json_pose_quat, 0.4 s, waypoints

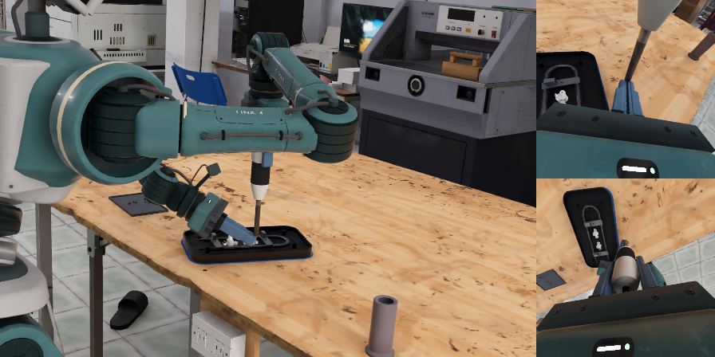R 426 -120 234, 1 1 -100, -29 -96 -1, 37. L 416 -108 64, 58 -69 -43, -77 -64 0, 1. Base. Camera -485 -1133 592, 65 71 -28, 75 -66 6
{"right": {"position": [0.426, -0.120, 0.234], "rotation": [0.005, -0.989, 0.147, -0.002], "gripper": 0.037}, "left": {"position": [0.416, -0.108, 0.064], "rotation": [0.226, 0.766, -0.358, 0.483], "gripper": 0.001}, "base": [0.000, 0.000, 0.000]}

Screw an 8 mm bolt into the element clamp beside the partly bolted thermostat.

{"right": {"position": [0.426, -0.120, 0.235], "rotation": [0.005, -0.989, 0.147, -0.001], "gripper": 0.000}, "left": {"rotation": [0.226, 0.766, -0.358, 0.484], "gripper": 0.003}}
